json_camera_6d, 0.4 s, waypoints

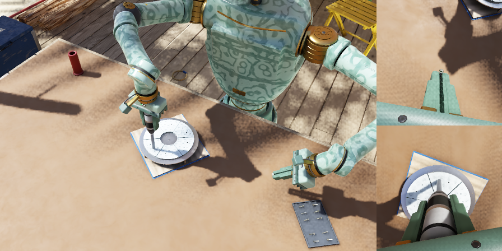R -123 -6 1080, 0 67 74, -87 -37 34, 33. L 286 160 1059, -63 31 71, 18 -83 52, 2. Base. Camera 976, 0 -66 -75
{"right": {"position": [-0.123, -0.006, 1.080], "rotation": [-0.501, 0.645, -0.577, -0.865, -0.372, 0.337], "gripper": 0.033}, "left": {"position": [0.286, 0.160, 1.059], "rotation": [-0.756, -0.457, -0.468, 0.181, -0.834, 0.521], "gripper": 0.002}, "base": [0.000, 0.000, 0.000]}

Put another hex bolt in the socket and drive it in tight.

{"right": {"position": [-0.123, -0.002, 1.084], "rotation": [-0.501, 0.647, -0.575, -0.865, -0.371, 0.338], "gripper": 0.023}, "left": {"position": [0.231, 0.111, 1.081], "rotation": [-0.516, -0.598, -0.614, 0.279, -0.794, 0.540], "gripper": 0.005}, "base": [0.000, 0.000, 0.000]}
